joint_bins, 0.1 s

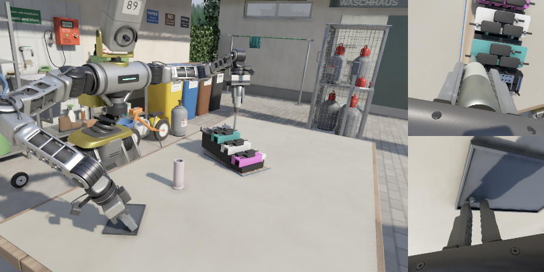R joints 65 71 -87 83 -68 50 119, 472 -363 22, 25 44 -86, -86 51 1, 12. L joints 87 69 -64 97 -88 102 -1, 450 370 269, 16 -9 -98, -47 -88 1, 34. Torso joints 366. Base. Camera 963 -850 526, -46 83 -32, 86 51 7

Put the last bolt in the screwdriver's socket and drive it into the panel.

128 127 128 127 128 128 128 29 128 128 128 128 128 128 128 55 128 128 128 128
